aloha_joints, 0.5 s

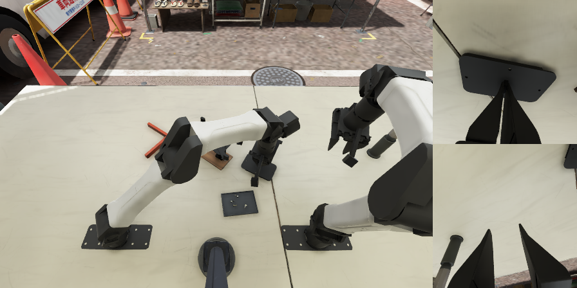R joints -18 -13 107 72 90 0, 274 -370 160, 24 -8 -97, 31 95 0, 40. L joints 63 55 47 63 101 32, 304 -158 22, 29 -16 -95, 49 87 0, 4. Camera -85 0 639, 62 0 -78, 0 -100 0
[1.097, 0.953, 0.816, 1.095, 1.755, 0.558, 0.06, -0.314, -0.235, 1.863, 1.259, 1.574, 0.003, 0.54]

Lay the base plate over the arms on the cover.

[1.171, 0.974, 0.484, 1.375, 1.770, 0.601, 0.00, -0.314, -0.235, 1.863, 1.259, 1.574, 0.003, 0.54]
